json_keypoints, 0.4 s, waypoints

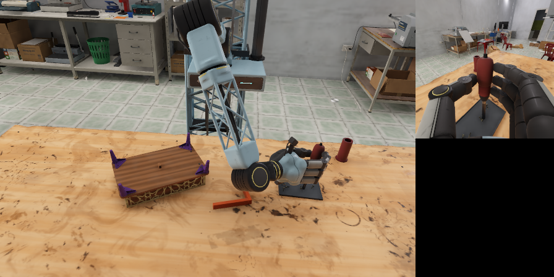R 608 362 140, -58 80 -15, 81 58 -3, 29, tips 0 -27 175, 30 25 177, 0 26 177, -30 24 178. Camera 1359 60 702, -83 -6 -56, -8 100 2
{"arm": {"points": [677.9, 265.9, 158.8, 588.0, 347.3, 141.2, 628.0, 376.2, 139.5], "thumb": [0.0, -27.0, 175.4], "index": [30.3, 24.9, 177.3], "middle": [0.0, 25.7, 177.3], "ring": [-30.3, 23.6, 177.6]}}

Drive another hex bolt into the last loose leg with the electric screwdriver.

{"arm": {"points": [678.2, 267.3, 162.3, 594.6, 353.2, 144.5, 622.0, 373.0, 143.3], "thumb": [0.0, -8.0, 168.8], "index": [30.3, 14.2, 174.0], "middle": [0.0, 14.8, 173.5], "ring": [-30.3, 13.5, 174.6]}}
